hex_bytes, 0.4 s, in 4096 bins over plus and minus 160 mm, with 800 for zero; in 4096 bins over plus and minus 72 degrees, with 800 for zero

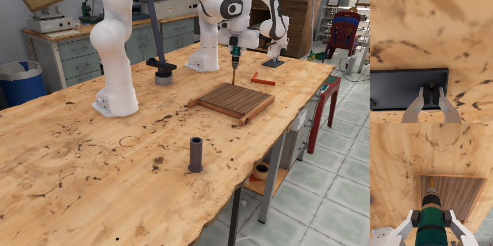R 249 361 1306, 0 100 0, 81 0 -59, 35. L 612 544 1799, 1 100 -1, 69 0 73, 4. Camera 560, 0 50 87, 100 0 0

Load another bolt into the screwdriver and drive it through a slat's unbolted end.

800800800800800800FF0800800800800800800F6D
